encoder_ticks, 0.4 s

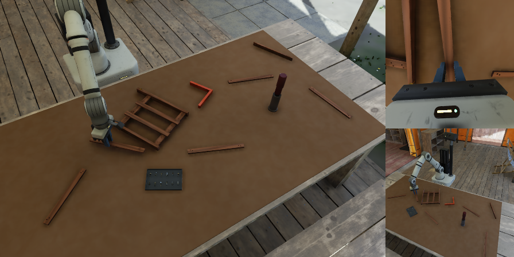R joints 13 34 102 0 44 -58, 587 -117 802, 0 0 -100, 72 -70 0, 20. Torso joints 380. Base. Camera 1424 -191 1849, -53 32 -78, 51 86 1
2190,2431,3206,2047,2554,1388,20,380,0,0,2048

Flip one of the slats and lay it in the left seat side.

2132,2365,3241,2047,2585,1535,15,380,0,0,2048
